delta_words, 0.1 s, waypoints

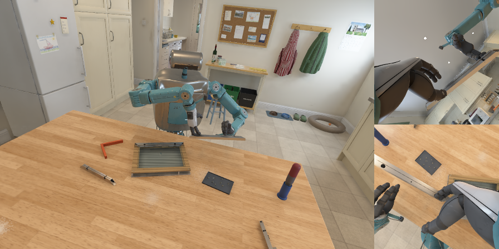R 123 519 943, 48 63 61, -13 74 -66, 83, tips 15 -1 124, 24 95 126, 7 100 125. L 268 545 926, -27 0 -96, 21 98 -6, 32, tips 15 -24 124, 24 -70 125, 7 -71 125. Base. Camera 1501, 5 48 87, 99 -10 0

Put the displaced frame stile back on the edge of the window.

R right 0 tipnear 1 open 1t500500500i500499500m500500499 L right 1 tipaway 0 close 1t500500500m500500500 B500499500
